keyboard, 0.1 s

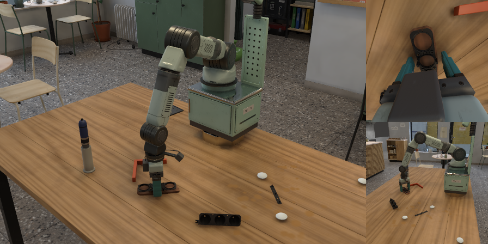R -109 866 1204, 0 100 1, -11 -1 99, 72. Camera 883, -1 45 89, 100 1 0

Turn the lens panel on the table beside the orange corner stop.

> f1
